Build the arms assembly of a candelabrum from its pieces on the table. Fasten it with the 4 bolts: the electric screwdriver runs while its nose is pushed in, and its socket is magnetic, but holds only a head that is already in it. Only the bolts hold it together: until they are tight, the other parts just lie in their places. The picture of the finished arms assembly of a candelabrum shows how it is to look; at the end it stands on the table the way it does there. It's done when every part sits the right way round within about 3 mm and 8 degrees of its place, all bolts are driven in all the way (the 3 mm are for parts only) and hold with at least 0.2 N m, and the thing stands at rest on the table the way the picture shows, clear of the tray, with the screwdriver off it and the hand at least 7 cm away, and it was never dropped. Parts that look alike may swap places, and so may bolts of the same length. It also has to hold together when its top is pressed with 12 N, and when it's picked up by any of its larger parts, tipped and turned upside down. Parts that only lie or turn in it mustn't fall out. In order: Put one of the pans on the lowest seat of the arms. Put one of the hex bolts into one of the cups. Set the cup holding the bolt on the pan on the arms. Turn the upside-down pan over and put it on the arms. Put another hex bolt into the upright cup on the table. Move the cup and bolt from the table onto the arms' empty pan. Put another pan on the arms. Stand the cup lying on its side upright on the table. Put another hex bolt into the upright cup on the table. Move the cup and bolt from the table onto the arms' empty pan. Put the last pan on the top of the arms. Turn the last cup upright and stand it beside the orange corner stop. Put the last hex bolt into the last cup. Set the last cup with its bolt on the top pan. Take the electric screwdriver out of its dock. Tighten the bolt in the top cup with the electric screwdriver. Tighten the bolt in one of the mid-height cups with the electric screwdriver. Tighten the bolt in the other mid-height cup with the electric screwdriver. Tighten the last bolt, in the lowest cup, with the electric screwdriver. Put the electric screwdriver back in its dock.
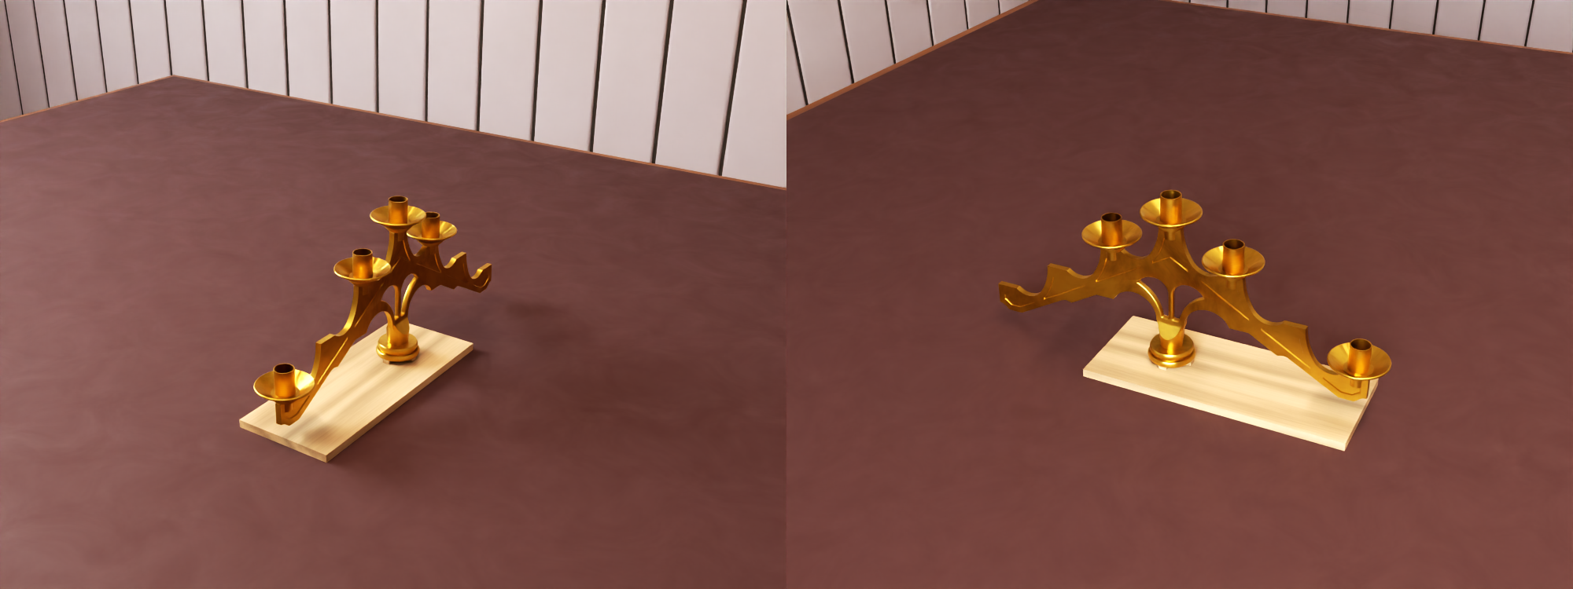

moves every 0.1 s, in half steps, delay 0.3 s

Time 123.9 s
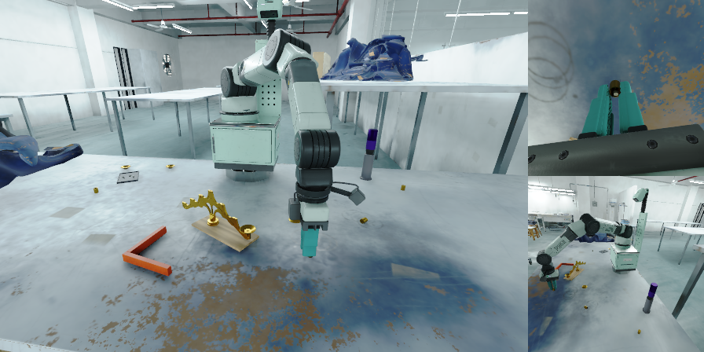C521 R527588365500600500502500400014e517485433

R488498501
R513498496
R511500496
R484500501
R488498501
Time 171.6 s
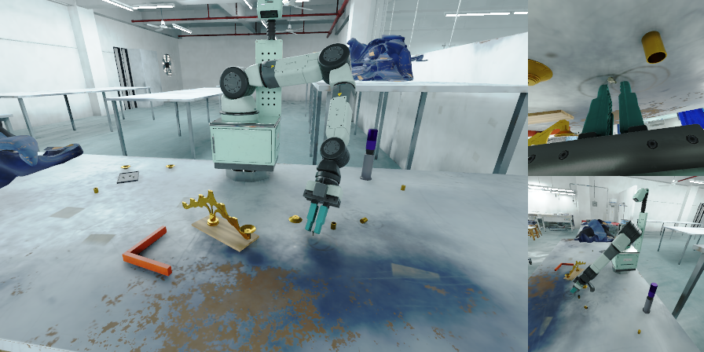C521 R534595394467578446585500448014e562489480

R500502500
R502504501
hold
R500502500
hold
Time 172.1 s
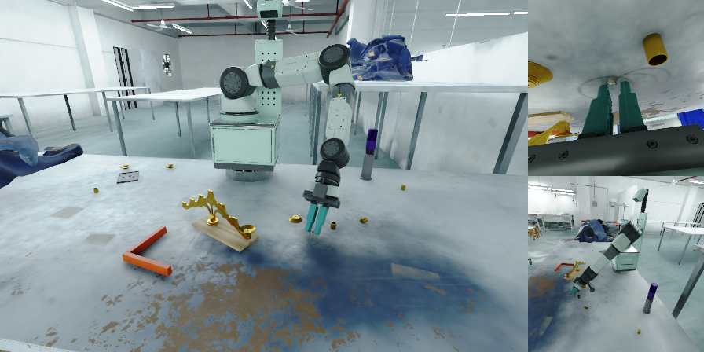C521 R534596394467578446585500448014e562489480

R500502500
hold
R500500500
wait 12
R500500500500500500497
R500500500500500500496
R500500500500500500508
R500500500500500500497
hold
R500500500500500500497
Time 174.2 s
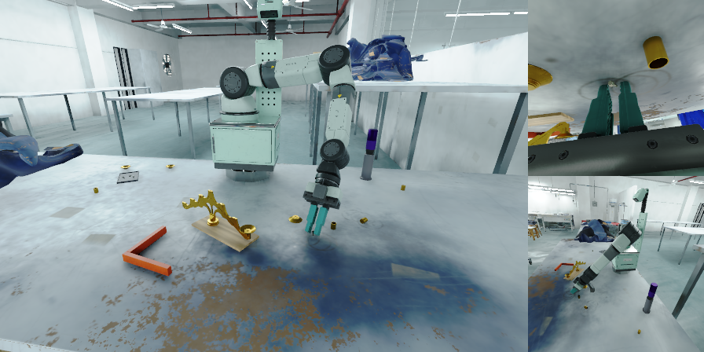C521 R534596394467578446585500448010e562490480

R500500500500500500497
R500500500500500500497
hold
hold
hold
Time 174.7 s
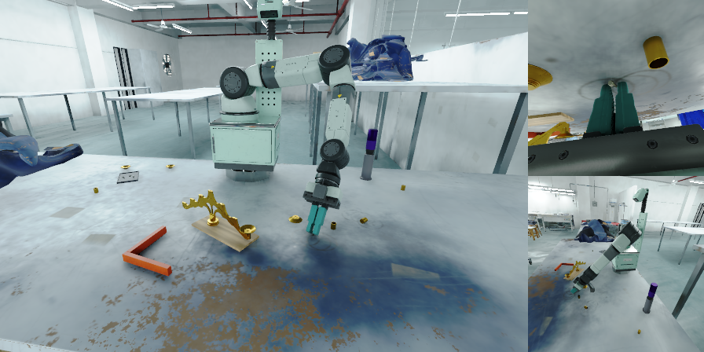C521 R534596394467578446586500448003e562489480

hold
hold
hold
hold
hold
hold
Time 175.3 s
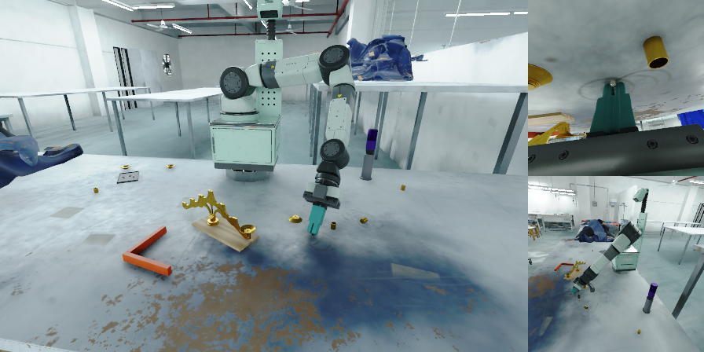C521 R534596394467578446586500448002e562489480

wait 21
R500496500
R500484500
R493476496503502499500
R479472492506506496500
R463472484510512494500
R452476480513516493500
R443476476514518489500
R436476472516520486500
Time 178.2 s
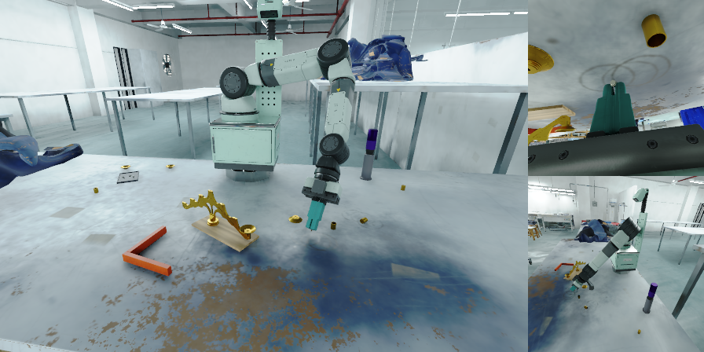C521 R531591393467580450584500445002e557481474

R433478473519522485500
R434484480520524483500
R436486486518526482500
R442486486516524481500
R441486484517524479500
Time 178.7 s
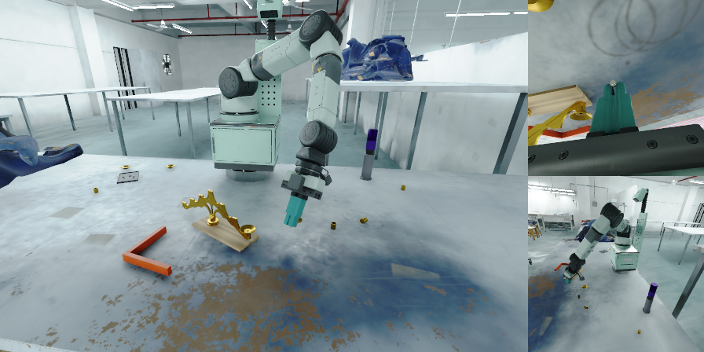C521 R514585386469590469572500430002e535466453

R442486482515526479500
R445488488513524478500
R443488494513524478500
R443490498513524478500
R444492501512526477500
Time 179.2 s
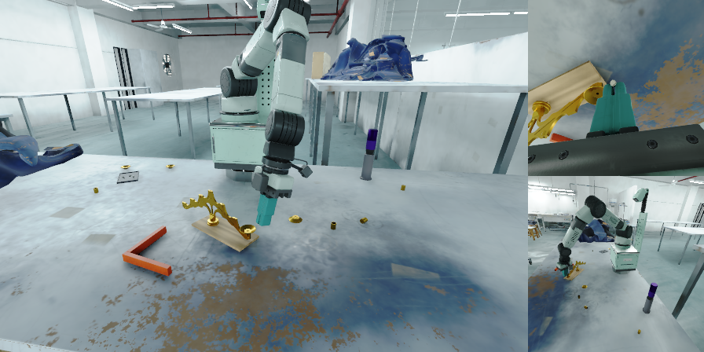C521 R498581382482598489553500415002e510460440

R441494502510526476500
R443496503508524475500
R443498503507524477500
R445496506505524476500
R446498509506526474500
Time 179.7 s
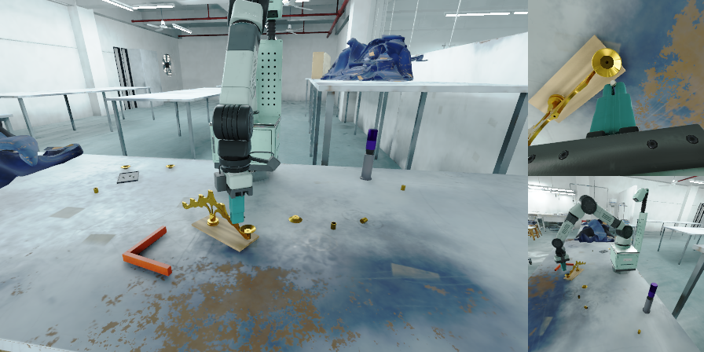C521 R482578382504600502532501405002e485458434

R446500509505526473500
R447504512502524474500
R443504516501524476500
R440506521502524474500
R440508521500524473500
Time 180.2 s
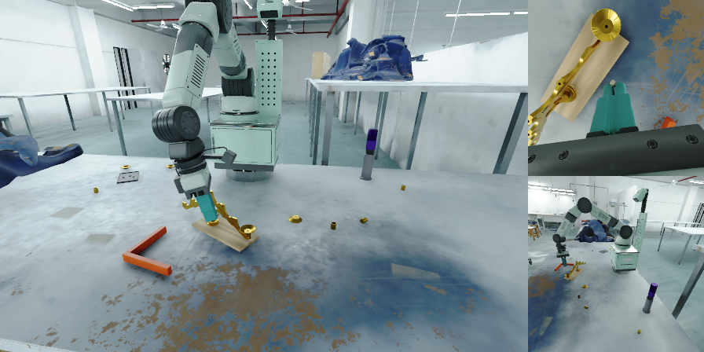C521 R467578384528596503509501400002e461460434

R440508521497524474500
R437508522496524476500
R436510526496524476500
R435512528496522478500
R442514527494520481500
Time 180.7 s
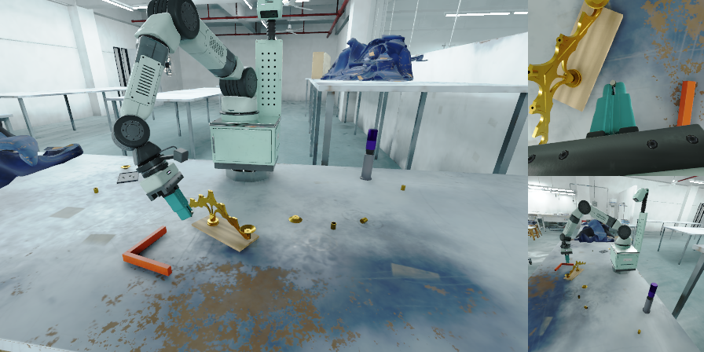C521 R451580390550586493486501401002e438465441

R444516528495518484500
R454516524496514487500
R465516516496510491500
R476516512497506492500
R490514506
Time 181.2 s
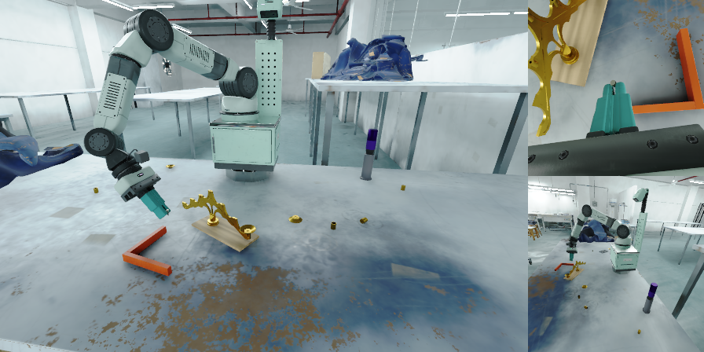C521 R435583397562575479467501406002e419472450

R498514499500502500500
R500512500
R500510500
hold
hold
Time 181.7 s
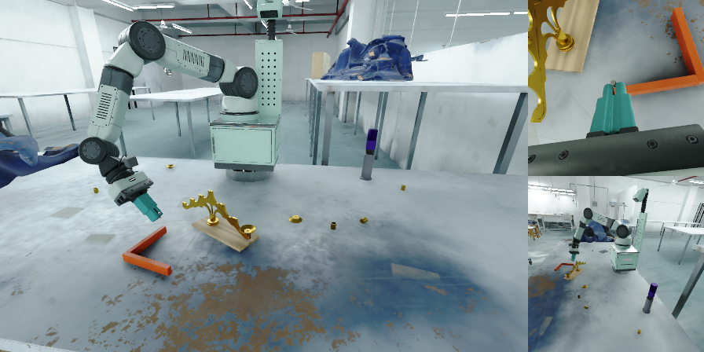C521 R431587399565572474463501407002e416477452

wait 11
R499502502
R501506503
R501510503
R499510502
R499512502
